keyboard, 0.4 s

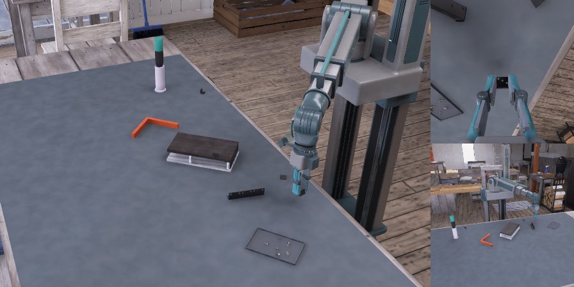R 283 1042 1397, 0 100 -5, 77 4 64, 20. Base. Camera 1097, 1 54 84, 100 -2 0

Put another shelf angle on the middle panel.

> a56 r16 w52 k2 e37 l2 x9
